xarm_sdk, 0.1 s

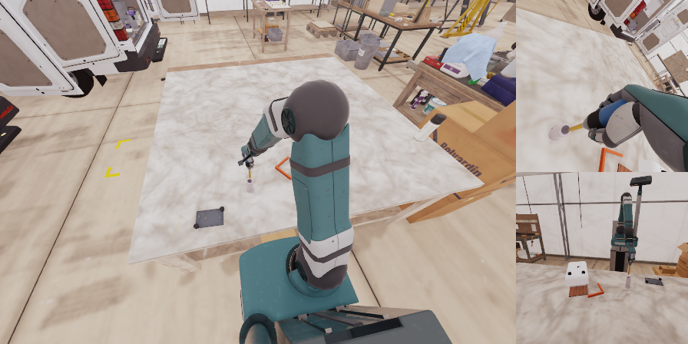R 548 110 253, -5 -10 -99, 95 32 -8, 26, tips 16 27 124, 23 71 125, 6 67 125. Base. Camera 13 161 903, 59 -10 -80, -17 -99 0
arm.set_servo_cartesian([548.3, 109.8, 252.6, -175.4, 4.7, 108.8])
arm.set_gripper_position(233)
arm.move_thumb(15.8, 27.3, 124.0)
arm.move_index(22.9, 70.6, 125.2)
arm.move_middle(5.7, 66.7, 124.7)
base.move(0.0, 0.0, 0.0)

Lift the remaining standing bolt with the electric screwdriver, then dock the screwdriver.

arm.set_servo_cartesian([547.5, 111.1, 244.5, -175.4, 4.6, 108.8])
arm.set_gripper_position(103)
arm.move_thumb(17.7, 53.4, 113.9)
arm.move_index(21.8, 54.8, 120.9)
arm.move_middle(5.8, 57.1, 121.0)
